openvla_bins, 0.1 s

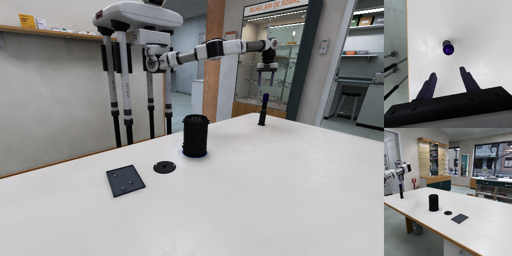R 450 -269 1100, 0 95 30, 91 13 -40, 56. Base. Camera 377, 3 -94 -34

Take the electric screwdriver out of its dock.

136 131 136 131 122 128 129 128 128 128
